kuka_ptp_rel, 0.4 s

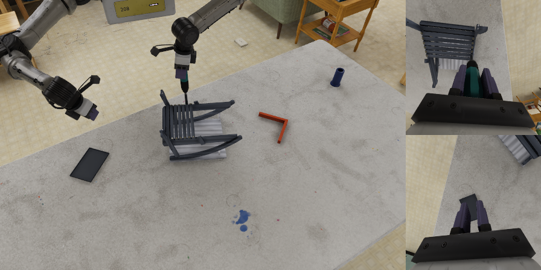R joints 74 46 -74 86 102 -95 85, 537 -258 259, -28 28 -92, 71 70 0, 16. L joints 112 31 -118 113 -73 60 -32, 456 89 302, -5 -15 -99, -97 26 1, 30. Torso joints 379. Base. Camera 1390 -58 1064, -62 15 -77, 26 97 -2

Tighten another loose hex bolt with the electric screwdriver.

L: PTP_REL {A1 -0.06, A2 0.13, A3 -0.02, A4 -0.11, A5 -0.02, A6 0.06, A7 -0.22}
L: GRIP(0.2)
